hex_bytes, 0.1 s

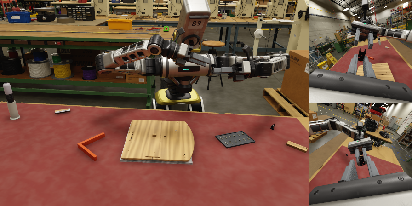R 204 273 982, 95 31 -5, 12 -50 -86, 33. L 246 307 967, -99 0 -14, -11 50 86, 16. Base. Camera 628, 0 42 91, 100 0 0

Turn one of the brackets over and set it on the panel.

7F7803809800800800B25800800800800800800EBB800800800
